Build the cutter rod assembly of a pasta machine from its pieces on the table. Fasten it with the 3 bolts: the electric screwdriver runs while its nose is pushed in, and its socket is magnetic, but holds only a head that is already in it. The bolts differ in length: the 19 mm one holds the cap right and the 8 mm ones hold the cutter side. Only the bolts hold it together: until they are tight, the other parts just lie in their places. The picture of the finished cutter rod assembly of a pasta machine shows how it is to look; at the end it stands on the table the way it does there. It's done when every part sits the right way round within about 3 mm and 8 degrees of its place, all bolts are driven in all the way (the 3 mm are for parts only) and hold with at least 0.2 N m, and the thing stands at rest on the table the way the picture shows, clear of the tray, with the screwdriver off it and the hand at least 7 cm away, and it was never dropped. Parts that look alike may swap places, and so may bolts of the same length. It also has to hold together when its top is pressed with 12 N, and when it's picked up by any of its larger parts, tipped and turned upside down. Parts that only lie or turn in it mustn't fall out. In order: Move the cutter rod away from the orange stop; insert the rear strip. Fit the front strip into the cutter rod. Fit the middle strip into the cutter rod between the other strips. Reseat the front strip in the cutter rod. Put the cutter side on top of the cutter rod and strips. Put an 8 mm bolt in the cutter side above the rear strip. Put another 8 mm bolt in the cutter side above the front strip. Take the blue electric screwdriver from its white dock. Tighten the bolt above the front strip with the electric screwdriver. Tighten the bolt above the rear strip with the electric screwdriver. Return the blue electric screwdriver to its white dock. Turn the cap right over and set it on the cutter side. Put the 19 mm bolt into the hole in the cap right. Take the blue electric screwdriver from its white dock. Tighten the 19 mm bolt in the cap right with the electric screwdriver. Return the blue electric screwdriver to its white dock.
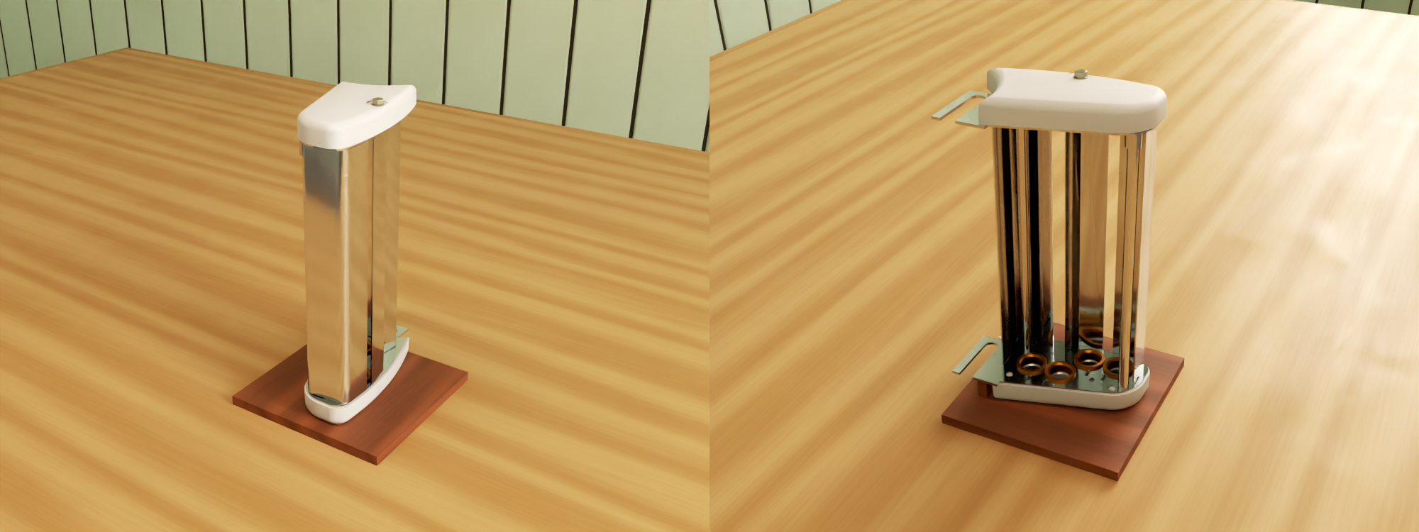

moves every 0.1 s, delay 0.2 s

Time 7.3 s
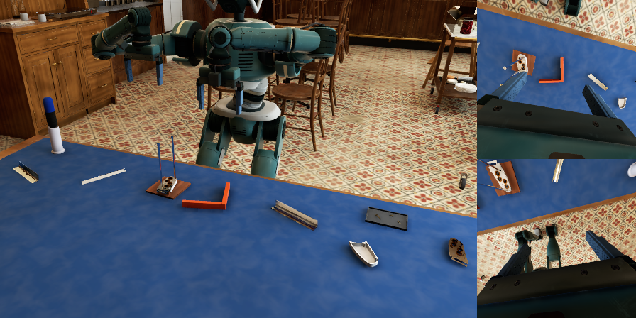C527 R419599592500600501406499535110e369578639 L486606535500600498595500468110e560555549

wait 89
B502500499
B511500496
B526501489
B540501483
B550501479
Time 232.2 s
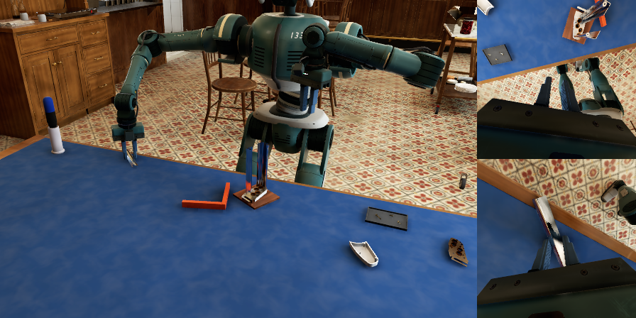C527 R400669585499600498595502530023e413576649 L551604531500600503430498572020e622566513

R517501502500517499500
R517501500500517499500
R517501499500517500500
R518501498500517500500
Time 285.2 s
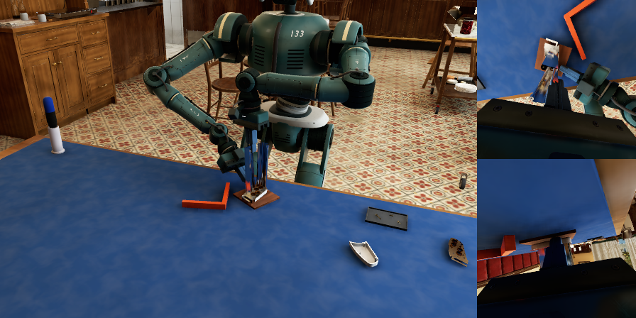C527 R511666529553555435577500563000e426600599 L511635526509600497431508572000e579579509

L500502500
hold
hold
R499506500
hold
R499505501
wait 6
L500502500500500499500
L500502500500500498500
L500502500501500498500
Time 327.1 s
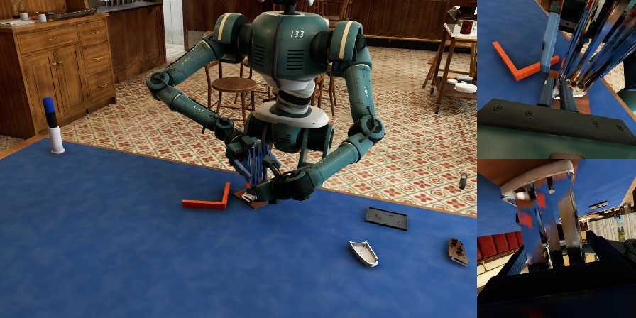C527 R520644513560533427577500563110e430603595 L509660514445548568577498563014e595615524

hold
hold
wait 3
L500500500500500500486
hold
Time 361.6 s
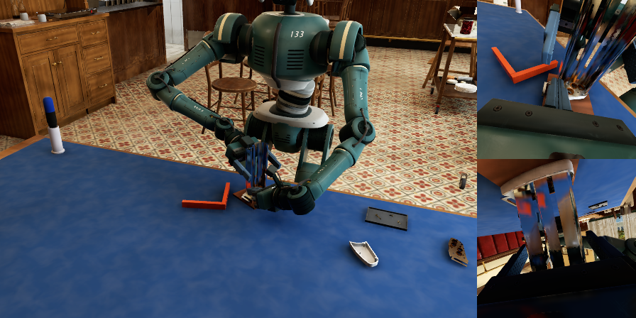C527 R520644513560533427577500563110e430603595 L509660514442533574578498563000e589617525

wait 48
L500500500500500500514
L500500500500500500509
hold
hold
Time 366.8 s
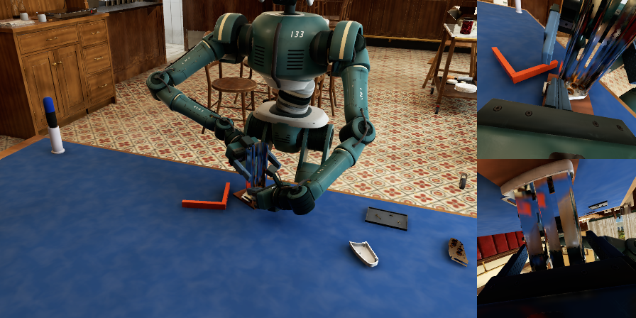C527 R520644513560533427577500563110e430603595 L509660514442534574578498563008e589617525

hold
hold
hold
hold
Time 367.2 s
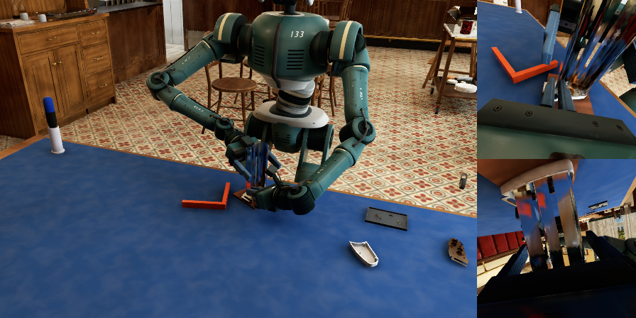C527 R520644513560533427577500563110e430603595 L509660514442534574578498563008e589617525

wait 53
R499499500 L501500500
R495497506 L504498496
R491494513 L507496491
R486492518 L510494487
R484491521 L512492485
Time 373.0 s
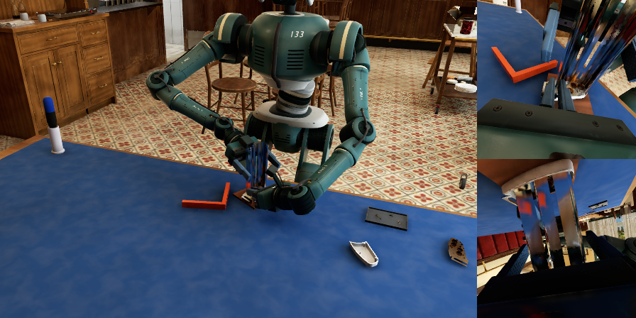C527 R519643515560533427577500563110e428602598 L510660513442534574578498563008e590617525

R482490523 L514486482500499499500
R483490523499500500490 L517480481500498497540
R484490523498500500500 L527479478502495490540
R485489524497501500500 L538482477505492483540
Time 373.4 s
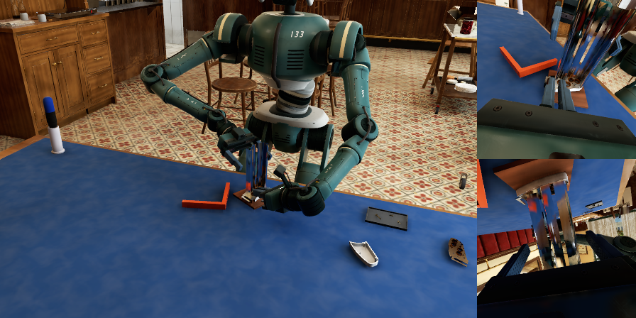C527 R511639524559533427578500563110e421598608 L515655506441534573577497563009e593613522

R488487525494502498500 L544488478507488478540
R491487527491502495500 L546494481507485475540
R493488527491500493500 L545497483508484474540
R495490524493498493500 L543498484508483474540
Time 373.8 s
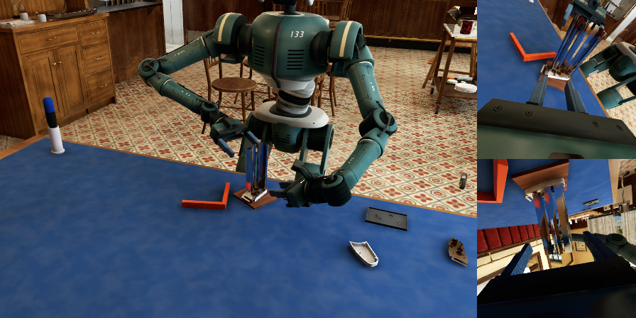C527 R505634535559527424579503561100e418600626 L532649497441545568563473573044e609607520

R497492520495498494500 L541498484508481474540
R498494516497498495500 L538499485507480475540
R499497509 L537499485507480476535
L536499485507479477500
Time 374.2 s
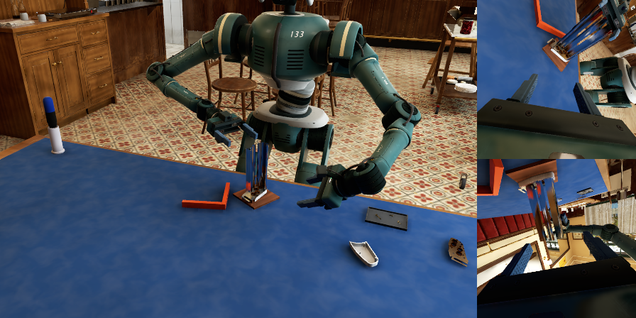C527 R503630545562514423578501563100e423607645 L550648490445559559526446580080e622600521

R500500499 L536499485507478478500
L536499486507477478500
L535499486506476479500
L534499486505476480500
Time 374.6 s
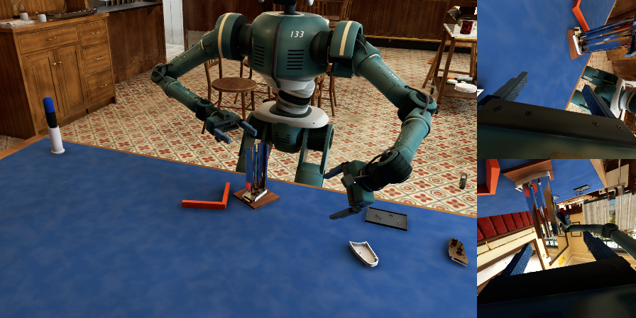C527 R503630546563513423577500564100e424608647 L566648483450572549481436574110e631594523

L534499487505475481500
L534499487505474481500
L534498487505474482500
L534497486504473483500
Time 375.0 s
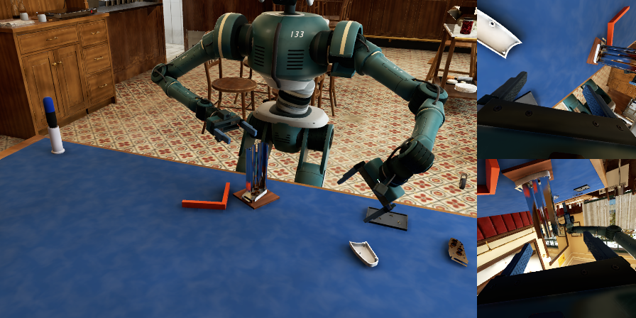C527 R503630546563513423577500564100e424608646 L581648477457582537438443553110e638588525

L536498486503472483500
L536499487503472483500
L536498486502472484500
L537497485501472485500
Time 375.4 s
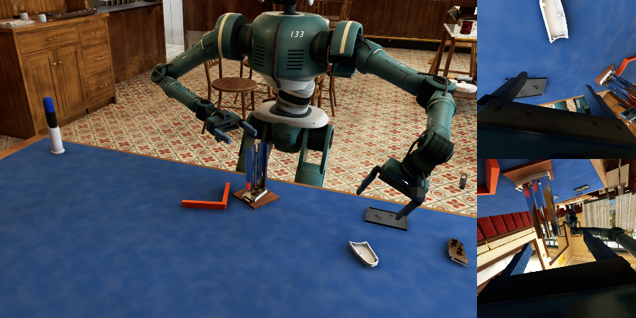C527 R503630546563513423577500564100e424608646 L597647471466590527410460518110e643584527

L538497486501471486500
L539497486500471487500
L541497485499471487500
L542498484499471488500
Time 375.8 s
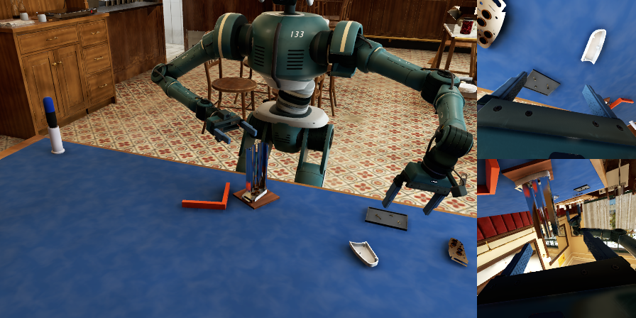C527 R503630546563513423577500564100e424608646 L614646465477596517405481477110e645581529

L545501483498470489500
L544507483497471489500
L534518487497475491500
L521528493497480493500
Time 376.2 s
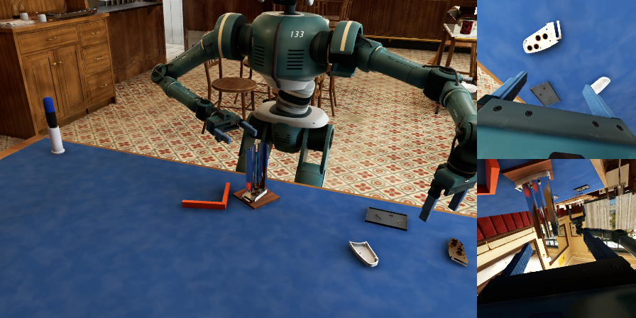C527 R503630546563513423577500564100e424608646 L633646458489599507422495438110e646580529

L510529497498486495500
L503523499498490496500
L500513500
L500505500
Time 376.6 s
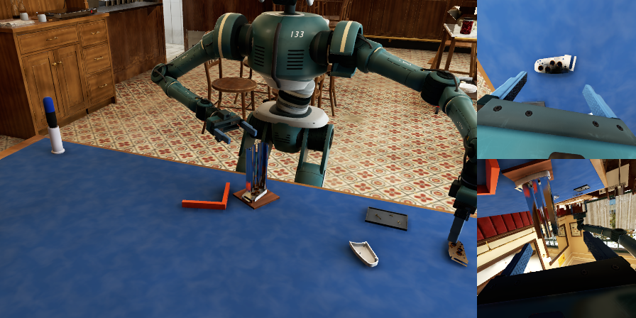C527 R503630546563513423577500564100e424608646 L641657456497600502442500419110e644584528

L500501499500500500500
hold
hold
hold
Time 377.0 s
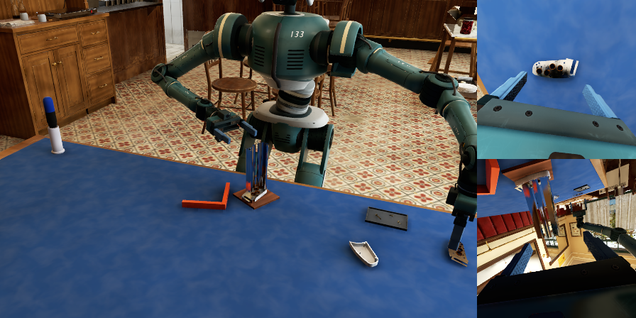C527 R503630546563513423577500564100e424608646 L641659456498600501444500417110e643584528

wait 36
L501502501
L504509501500499500500
L506517502
L505521502
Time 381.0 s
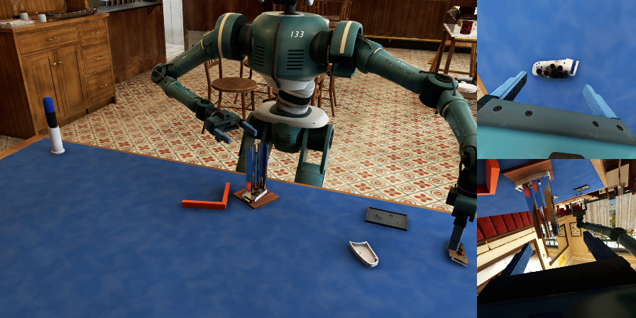C527 R503630546563513423577500564100e424608646 L642660456498600501444500417110e643585528

L503520501
L502517500499499500500
L501513500
L501506500500500500500
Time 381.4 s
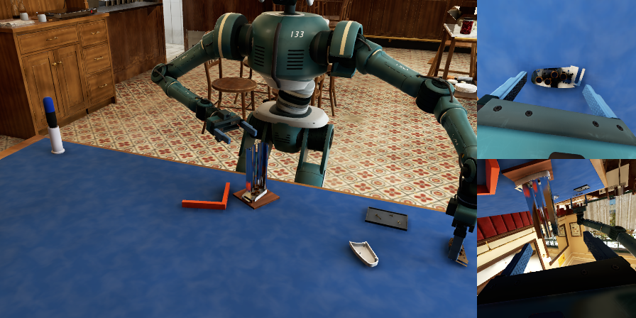C527 R503630546563513423577500564100e424608646 L644669456498600501445499416110e641588528

L500502500
hold
hold
hold
hold
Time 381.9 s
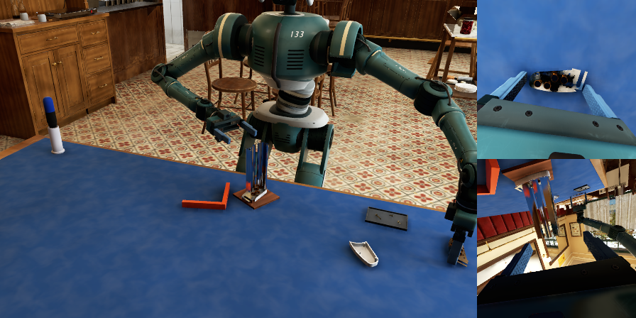C527 R503630546563513423577500564100e424608646 L644671456498600501445499416110e640589527

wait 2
L500501500
hold
L500502500
hold
L500502500
hold
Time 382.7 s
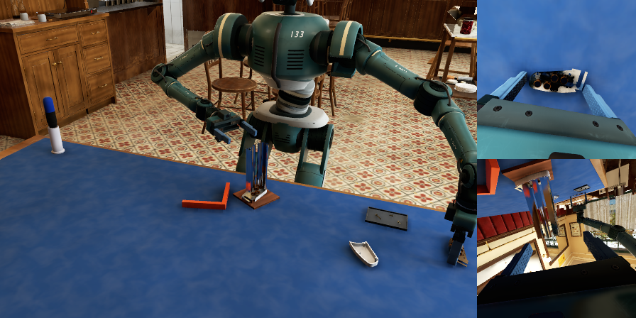C527 R503630546563513423577500564100e424608646 L644671456498600501445499416110e640590527

L500501500500500500460
L500501500500500500460
L500501500500500500460
L500501500500500500460
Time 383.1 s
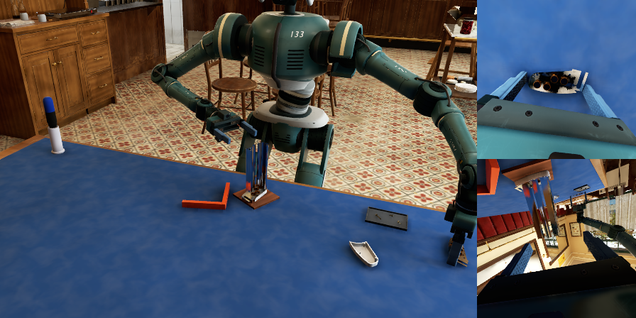C527 R503630546563513423577500564100e424608646 L644672456498600501445499416107e640590527

R500500500 L500501500500500500490
L500501500500500500490
L500501500500500500490
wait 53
R502500498 L500496500
R507502491 L500481500
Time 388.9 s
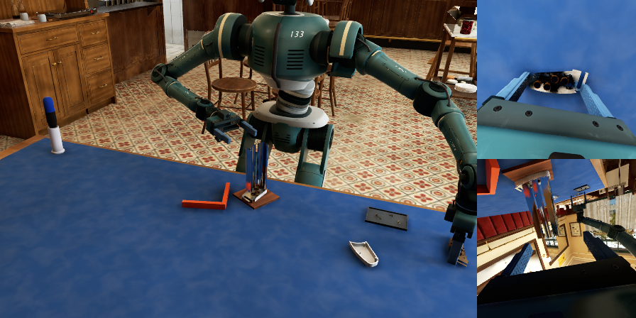C527 R503630546563513423577500564100e424608647 L644672456498600501445499416100e640590527

R512503484500500499500 L500465500500500501500
R513502483 L500454500501500503500
R512502485 L499450500502500504500
R510503487500500501500 L499448500502501505500
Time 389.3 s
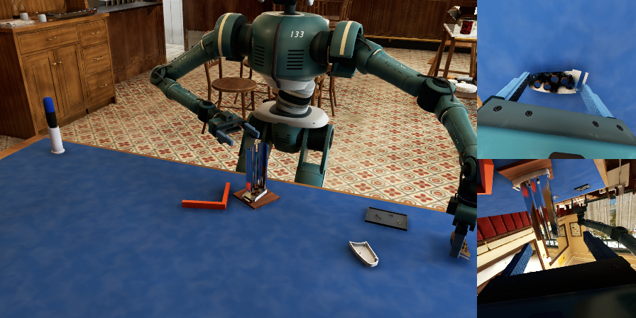C527 R507631542563512423577500564100e424610638 L644662456497600501445499416100e644584529

R507503491 L498448501502501505500
R504501496 L499448501502501505500
L498449501503501505500
L493449503503501505500
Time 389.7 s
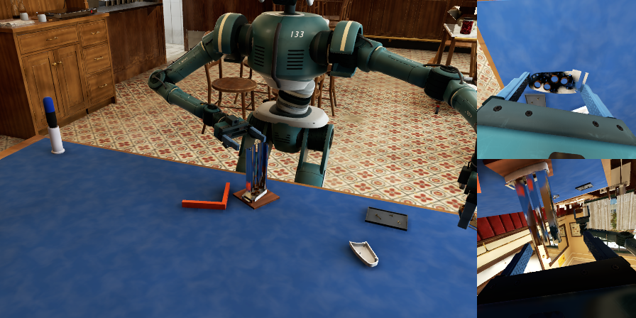C527 R511632537563512423577500564100e424611631 L643639457490599503444497417100e647577530

L484455508503501504500
R500500500 L473465515504502504500
L462477520504502504500
L456488523504502504500
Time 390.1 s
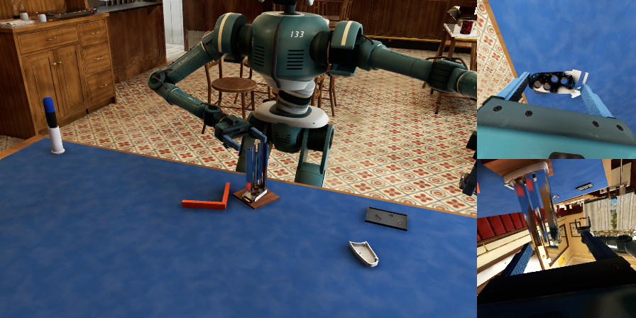C527 R511631537563512423577500564100e424611630 L638619459484598507443497418100e648572530

L453496525505503504500
L453499525505503503500
L453499525504503503500
L453499526504503502500
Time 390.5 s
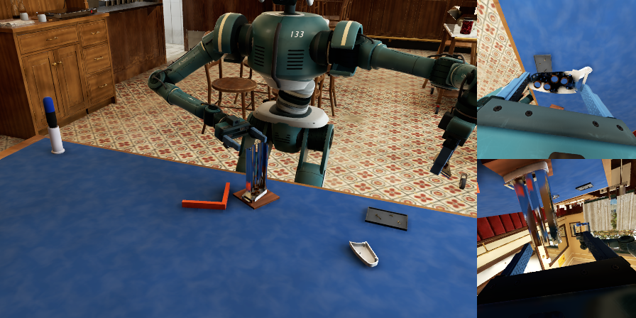C527 R511632537563512423577500564100e424611630 L619614469480597514440499420100e650573533

L453500526504503501500
L453500525504504501500
L454500525504504500500
L454501526503504499500
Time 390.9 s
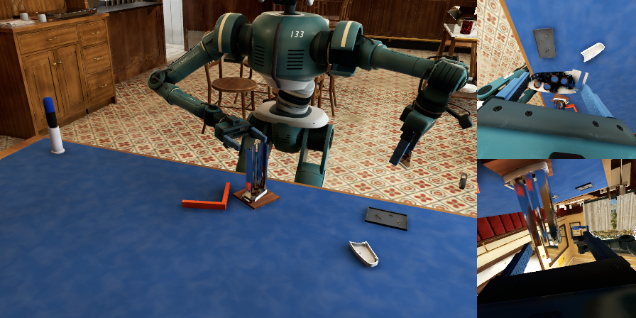C527 R511632537563512423577500564100e424610630 L597613481479595521436503423100e648574531

L454501525503504498500e483503485
L455500524502505497500
L455499524501505497500
L456499524501504496500
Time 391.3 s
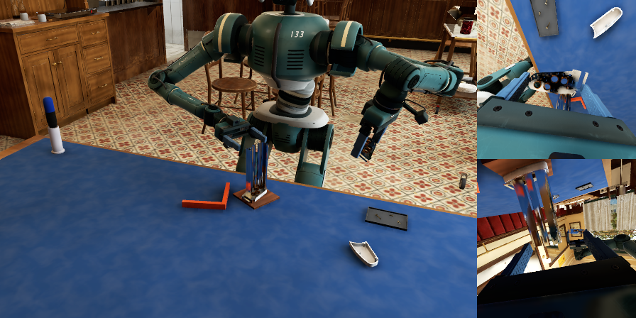C527 R511632537563512423577500564100e424611630 L579613491483595526432507427100e641576524

L456499524501504496500
L455499524500504496500e466498481
L455499524499504495500e464490481
L455499524498504495500e461486482
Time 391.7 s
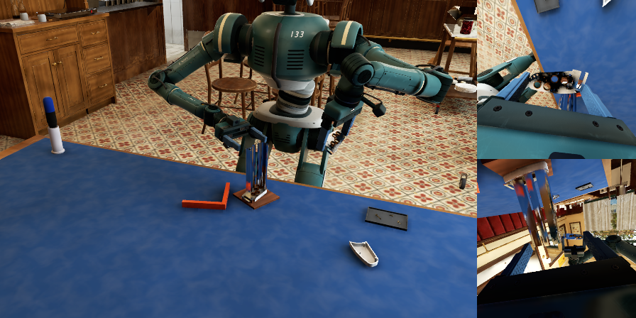C527 R511632537563512423577500564100e424610631 L560613501490596528428512432100e628577516

L455499524498503495500e457487484
L456498524498503495500e455484486
L456499524497503495500
L456499522497503495500e449488493
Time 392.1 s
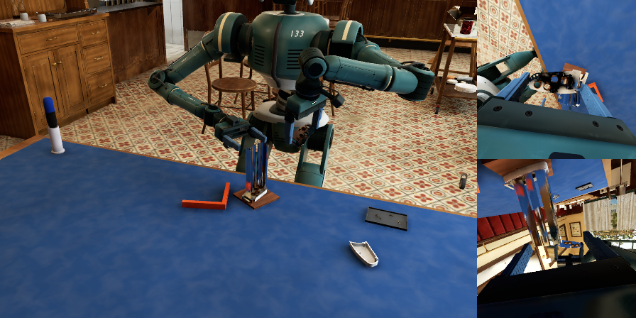C527 R511631537563512423577500564100e424611630 L541613511500597525426517435100e610571509

L456499522497502495500e448482497
L457501522496502496500
L459504521496502496500
L465509518497502497500
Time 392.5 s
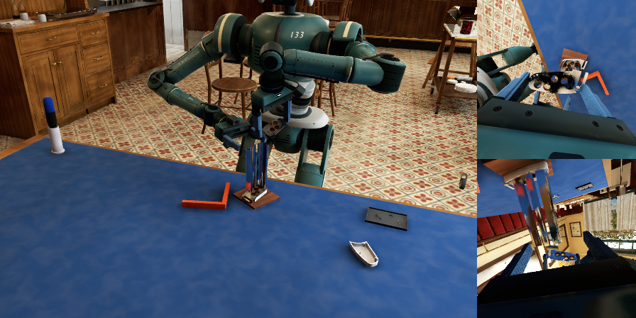C527 R511631537563512423577500564100e424610630 L522612520509597521425520437100e587565507

L474514513498501498500
L486519507498501499500
L495519502498501499500
L500510500
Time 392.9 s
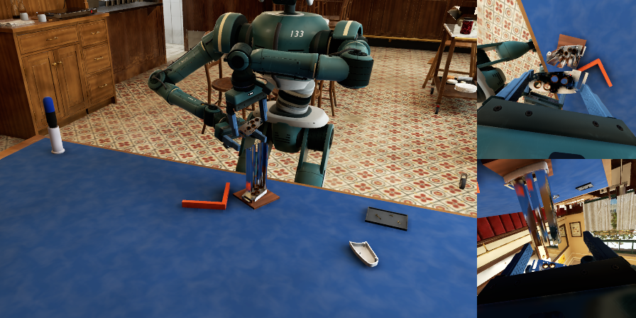C527 R511632537563512423577500564100e424610630 L508617527514598516424521438100e573567509

L500503500500500500500
hold
hold
hold
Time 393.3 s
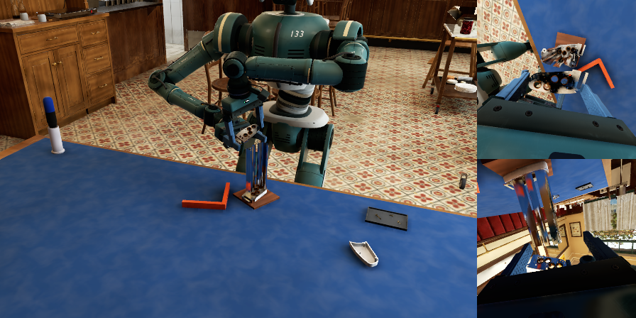C527 R511632537563512423577500564100e424610630 L508621527515598515424521439100e572568510

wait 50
R501500498 L502500498
R506499492498502499500 L506500493
R511498487496505498500 L510500488
R513498485495507497500 L511500485500500499500
R511499485495507497500 L511502486
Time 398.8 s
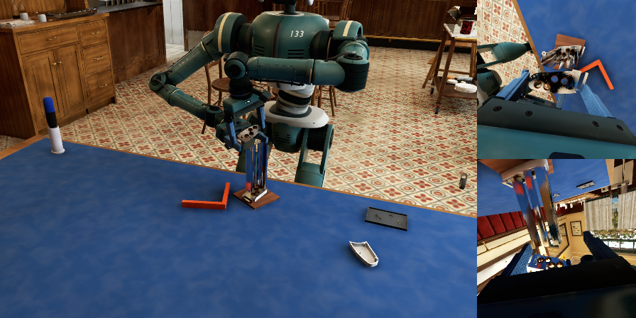C527 R513631534561509421579501561100e427614628 L510621525515598515424521439100e575568509

R510499487496506497500 L509507488
R508499490498504498500 L507511492
R504500495499502499500 L504512495
R501500499 L501511498
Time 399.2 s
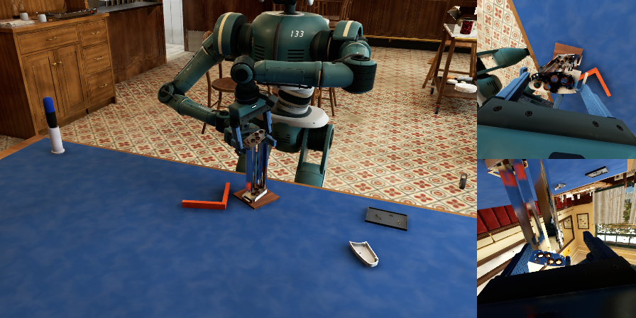C527 R518631528554502416584501554100e435623626 L514624519516598515424522439100e579569508

L500506500
hold
L500500500
hold
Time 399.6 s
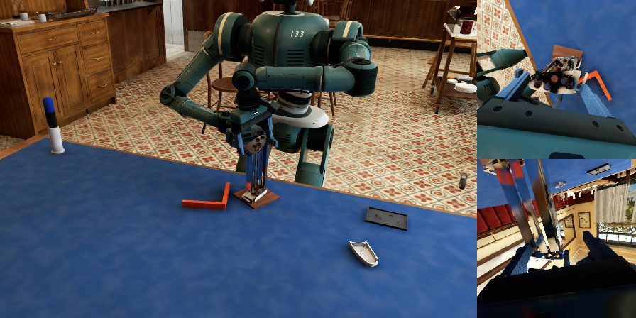C527 R518631528554502416584501554100e435623626 L514627519516598515424521439100e579570508

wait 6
L500500500
L500501500
L500502500
hold
L500501500
L500501500
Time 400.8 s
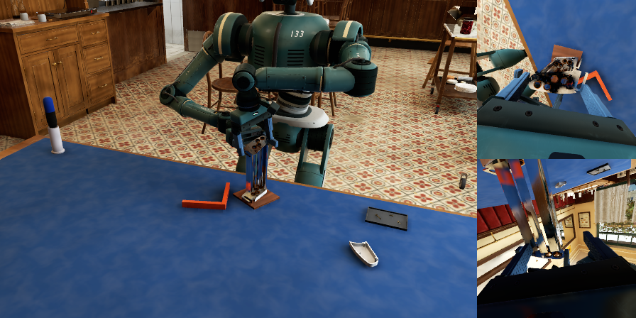C527 R518631528554502416584501554100e435623626 L514627519516598515424521439100e579571508

L500502500
L500502500
hold
L501502501
hold
L501501502
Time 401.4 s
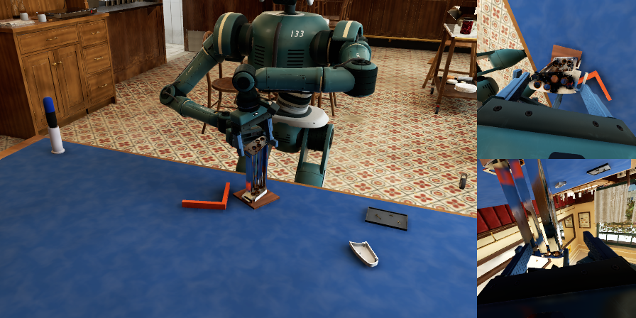C527 R518631528554502416584501554100e435623626 L514627519515598514424521439100e579571508

hold
hold
L501501501
L501501502
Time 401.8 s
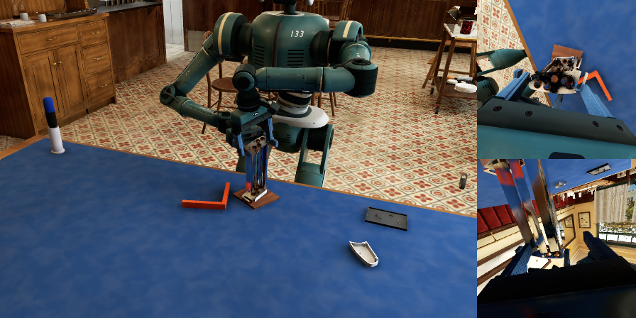C527 R518631528554502416584501554100e435623626 L514627519515598514424521439100e579571508

hold
hold
L500501500
L500501499
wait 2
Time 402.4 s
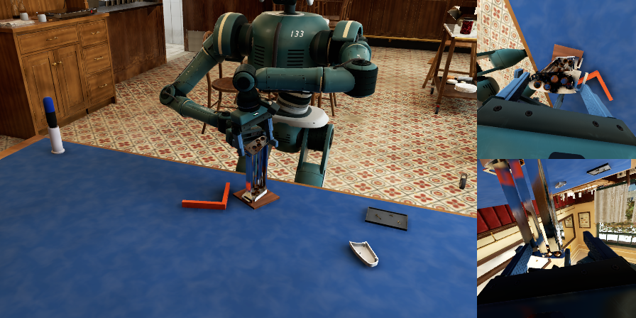C527 R518631528554502416584501554100e435623626 L515628520515598515424521439100e579571508

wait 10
R500500499
R501500498
R503501496
R504501496
